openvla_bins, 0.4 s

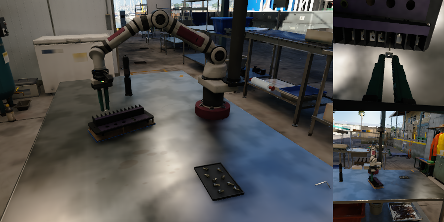R -275 -14 1041, 1 91 41, -83 24 -51, 13. Camera 480, -2 -92 -40

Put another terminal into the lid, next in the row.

129 135 130 128 128 130 33
